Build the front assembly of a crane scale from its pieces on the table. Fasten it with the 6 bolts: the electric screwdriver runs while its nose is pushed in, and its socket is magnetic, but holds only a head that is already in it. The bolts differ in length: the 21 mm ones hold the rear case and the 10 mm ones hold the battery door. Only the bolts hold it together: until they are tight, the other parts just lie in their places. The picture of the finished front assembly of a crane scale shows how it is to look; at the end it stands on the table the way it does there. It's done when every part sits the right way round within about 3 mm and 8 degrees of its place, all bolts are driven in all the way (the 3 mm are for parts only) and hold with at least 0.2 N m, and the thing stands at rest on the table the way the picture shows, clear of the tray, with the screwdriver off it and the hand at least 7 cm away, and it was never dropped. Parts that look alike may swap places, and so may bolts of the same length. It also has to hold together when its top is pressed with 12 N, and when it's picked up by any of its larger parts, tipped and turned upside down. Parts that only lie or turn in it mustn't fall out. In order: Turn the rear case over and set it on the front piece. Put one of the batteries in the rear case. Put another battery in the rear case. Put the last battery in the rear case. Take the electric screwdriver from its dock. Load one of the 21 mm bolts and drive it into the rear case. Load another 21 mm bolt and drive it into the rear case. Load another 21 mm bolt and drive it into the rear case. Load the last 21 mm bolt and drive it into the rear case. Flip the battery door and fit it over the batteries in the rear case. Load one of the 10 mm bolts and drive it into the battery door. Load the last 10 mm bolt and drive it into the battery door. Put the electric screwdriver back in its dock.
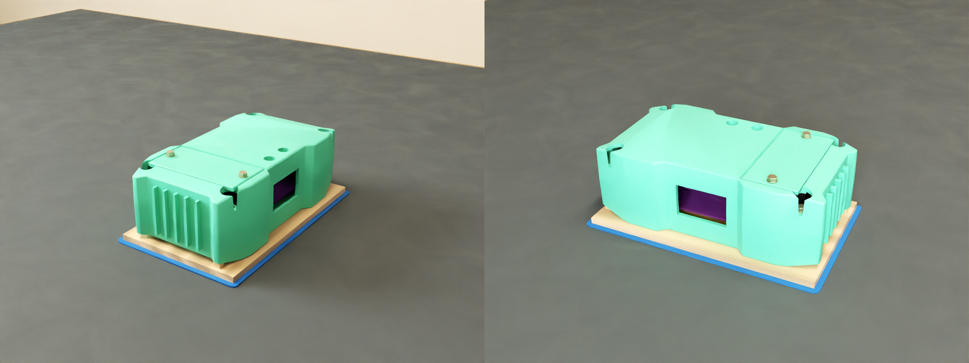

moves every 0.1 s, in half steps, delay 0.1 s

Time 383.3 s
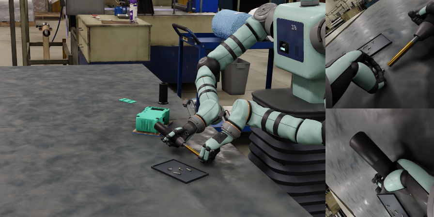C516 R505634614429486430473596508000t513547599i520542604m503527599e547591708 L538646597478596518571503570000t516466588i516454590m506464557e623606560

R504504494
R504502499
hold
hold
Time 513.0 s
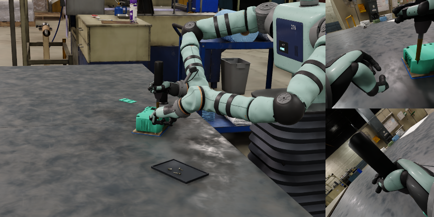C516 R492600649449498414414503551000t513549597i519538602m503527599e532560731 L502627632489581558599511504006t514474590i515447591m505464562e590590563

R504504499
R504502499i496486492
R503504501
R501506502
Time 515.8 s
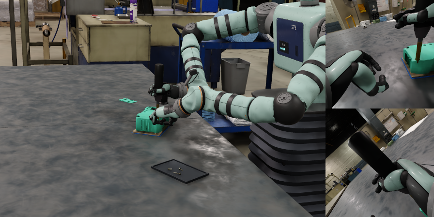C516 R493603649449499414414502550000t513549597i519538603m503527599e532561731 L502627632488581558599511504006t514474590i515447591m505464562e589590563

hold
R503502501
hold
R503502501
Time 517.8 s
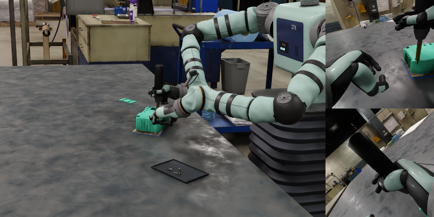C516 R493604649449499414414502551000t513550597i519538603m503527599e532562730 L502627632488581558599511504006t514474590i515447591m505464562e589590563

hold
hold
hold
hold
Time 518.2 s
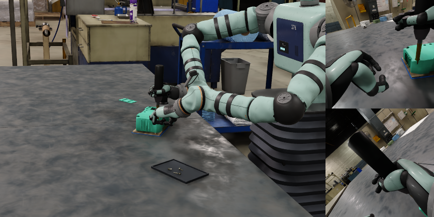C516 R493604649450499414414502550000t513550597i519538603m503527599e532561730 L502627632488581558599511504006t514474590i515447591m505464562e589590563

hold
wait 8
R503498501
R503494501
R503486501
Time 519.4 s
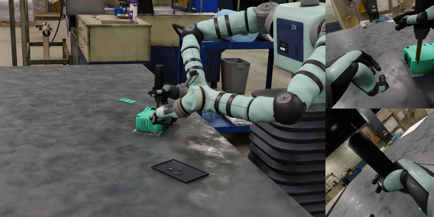C516 R493603649449499414414502551000t513550597i519538603m503527599e532562730 L502627632488581558599511504006t514474590i515447591m505464562e589590563

R503476501
R503464501
R504462501
R503470501
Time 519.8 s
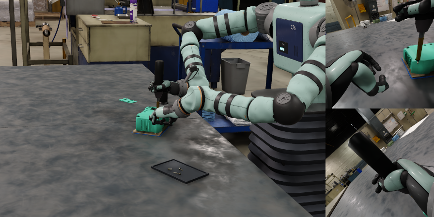C516 R493599649449499414414503551000t513549597i519538603m503527598e532559732 L502627632489581558599511504006t514474590i515447591m505464562e589590563

R502484499
R502494499
hold
hold
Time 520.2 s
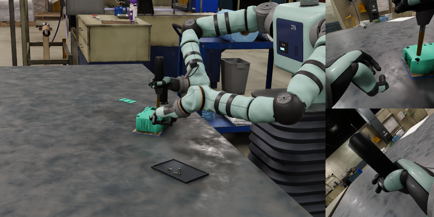C516 R493596649449498414414503551000t513549597i519538603m503527598e532557733 L502627632489581558599511504006t514474590i515447591m505464562e590590563

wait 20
Rt502514491
hold
hold
hold
hold
hold
hold
hold
hold
hold
hold
hold
hold
hold
hold
hold
hold
hold
Rt502514492
hold
hold
hold
hold
Rt502514491
hold
hold
hold
hold
hold
hold
hold
Rm499498499
hold
hold
hold
Rm500497498
hold
hold
Rm499498498
hold
hold
Rt502513492
Rm500498499
hold
hold
hold
hold
hold
hold
hold
hold
hold
hold
hold
hold
L504498494498496501500
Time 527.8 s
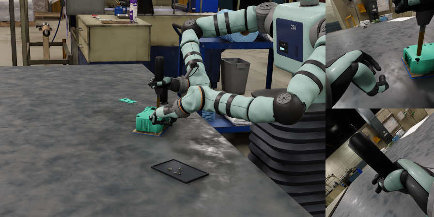C516 R493596649449498414414503551000t513550597i519538603m503527598e532557733 L502627632489581558599511504006t514474590i515447591m505464562e590590563

L508500480496490499500
L513502462492484496500
L521504441488474496500
L526506424484466495500
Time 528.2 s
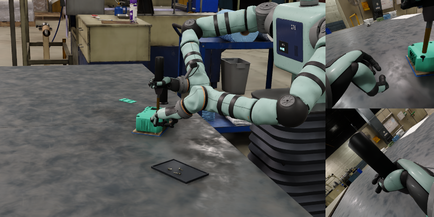C516 R493596649449498414414503551000t513550597i519538603m503527598e532557733 L503628628486583554599510511006t514474590i515447591m505464562e592592562

L529506415481462494500
L527508409480460492500
L525512408482458489500e527506487
L525512410484458489500
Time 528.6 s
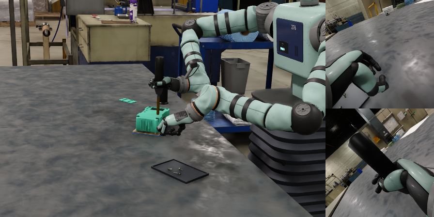C516 R493596649449498414414503551000t513550597i519538603m503527598e532557733 L509630609477590538593508536006t514474590i515447591m505464562e602596559

L525512410483460487500
L525512410482460485500
L525512410484460484500
L524514414487460485500e504502499
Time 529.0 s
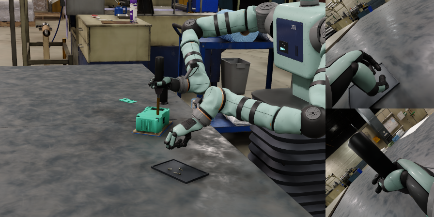C516 R493596649449498414414503551000t513550597i519538603m503527598e532557733 L514634588478595520578506562006t514474590i515447591m505464562e607597557

L521520422489464485500
L514522434491470486500
L510518453492480490500
L508510472494488494500
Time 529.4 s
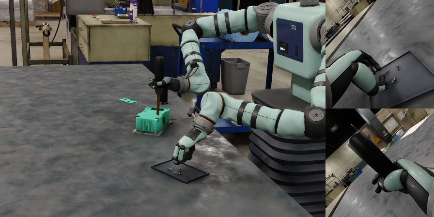C516 R493596649449498414414503551000t513550597i519538603m503527598e532557733 L518638571485599507560503580006t514474590i515447591m505464562e608598557

L505502490
L504498499
hold
hold
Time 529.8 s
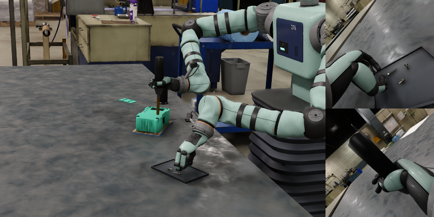C516 R493596649449498414414503551000t513550597i519538603m503527598e532557733 L519640567487599504555504583006t514474590i515447591m505464562e608598557

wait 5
Rt502513493
L502496499
hold
Rt502513492
Rm499499499
hold
L499498503t500499500i500501500
Rm500498499 L490504509497502503500t501496499i501504499m500500499
L485510513495504504500t501492497i501507497m500500497
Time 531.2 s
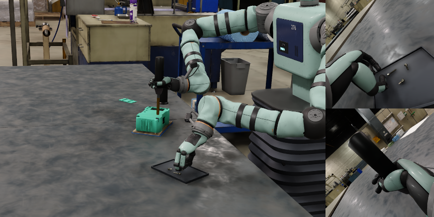C516 R493596649449498414414503551000t513550597i519538603m503527598e532557733 L518640567487599504556504583005t514473590i515448591m505464562e607598557

L489516510t501489495i501509495
L493518504499502503500t499502501i499498501m500500501
L498514501i499495503
L502506499
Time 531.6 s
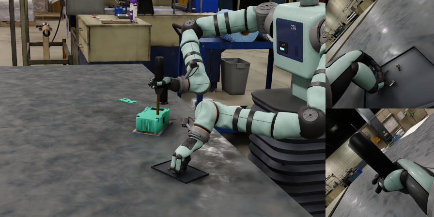C516 R493596649449498414414503551000t513550597i519538603m503527598e532557733 L515645569485599502557507582000t515468588i516452590m505464561e605599559

Lt500503502
hold
L503500501
hold
Lt501502501
hold
Lt501503502
Lt500501501
Lt500498500i500503499
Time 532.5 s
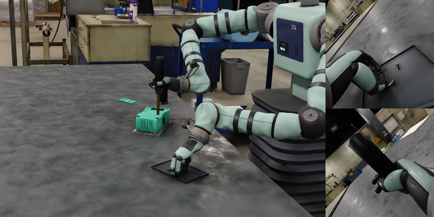C516 R493596649449498414414503551000t513550597i519538603m503527598e532557733 L516645568485599502557507582002t515471590i515449591m505464562e605599560

Lt500495499i501505498m500500498
Lt501494498i501506497m500500497
Lt501495498i501505498
Lt500496499m500500497
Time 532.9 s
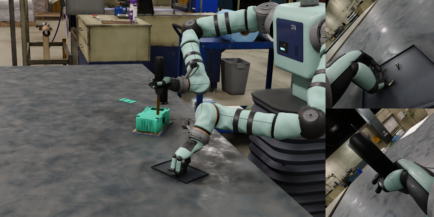C516 R493596649449498414414503551000t513550597i519538603m503527598e532557733 L516645568485599502557507582000t515466588i516454589m505464560e605599560

Li500503499
Lt500496499i500504499m500500497
Li501504499
Rt501512493 Li501505498m500500497
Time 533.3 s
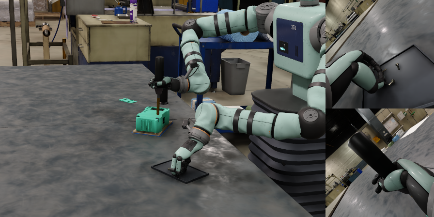C516 R493596649449498414414503551000t513550597i519538603m503527598e532557733 L516645568485599502557507582000t515466589i516454590m505464557e606599560

Lt501496498
Lm500500498
Lm500499498
hold
L503498501m500499499
L502490499
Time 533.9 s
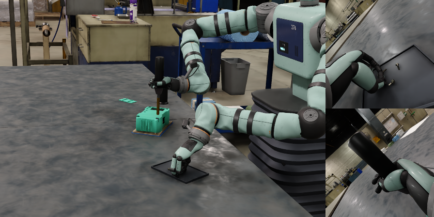C516 R493596649449498414414503551000t513550597i519538603m503526598e532557733 L516645568485599502557507582000t515466589i516454590m505463553e605599560

L502482499
L502476499t500495498e494492494
L503478501
L503486501i501505498
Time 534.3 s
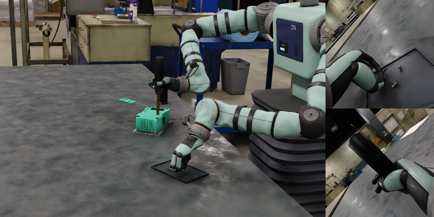C516 R493596649449498414414503551000t513550597i519538603m503526598e532557733 L516642568485599502557507582000t515466589i516455590m505463553e605598559

hold
Lt500495497i501506497
Lt501494497
hold
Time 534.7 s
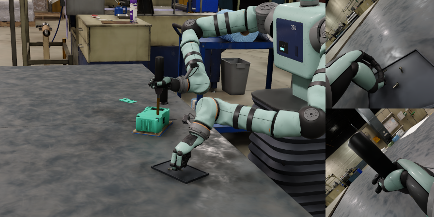C516 R493596649449498414414503551000t513550597i519538603m503526598e532557733 L516641568485599502557507582000t515466590i516455591m505463553e605598558

hold
hold
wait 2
Rt501509496i496488494m500500501 L503494501500504500500
Rt500503500i497491496m500503503 L506490506500514500500
